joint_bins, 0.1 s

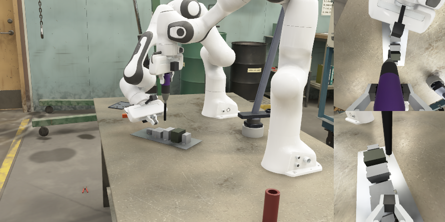R joints 10 30 12 127 67 57 31, 467 -56 833, -37 75 -54, 90 43 -3, 0. L joints 39 -4 4 131 1 53 -6, 431 16 1042, 0 -1 -100, -75 -66 0, 37. Camera 793 1525 1346, -23 -93 -27, -97 23 1

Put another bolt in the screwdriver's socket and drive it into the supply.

129 129 128 127 128 125 129 1 127 132 128 132 128 120 127 0
